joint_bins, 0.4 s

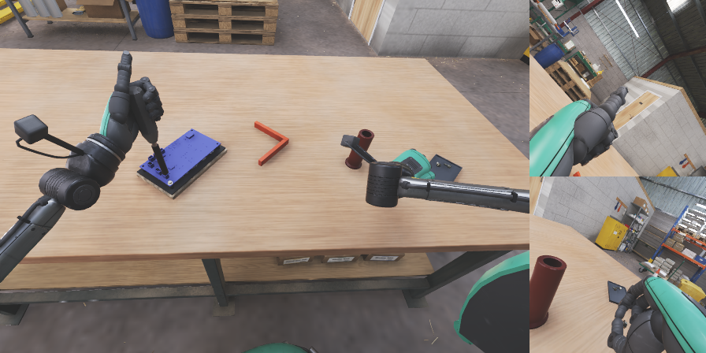R joints 25 81 -50 127 7 -101 131, 406 -465 81, 28 -37 -89, 18 -89 43, 0, tips 18 40 106, 19 54 107, 6 45 63, -10 43 56, -22 42 51. L joints 35 35 -42 104 54 2 79, 571 2 273, 18 -97 15, -97 -20 -15, 0, tips 67 -95 80, 22 -42 78, 5 -37 74, -11 -36 71, -29 -44 75. Torso joints 230. Base. Head -18 42. Camera 140 -26 517, 61 -23 -76, -31 -95 4

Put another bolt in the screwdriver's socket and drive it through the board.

131 115 111 137 85 120 104 0 128 128 128 128 128 128 128 128 128 128 128 128 128 128 128 128 128 128 128 128 128 128 1 128 128 128 128 128 128 128 128 128 128 128 128 128 128 128 128 128 128 128 128 128
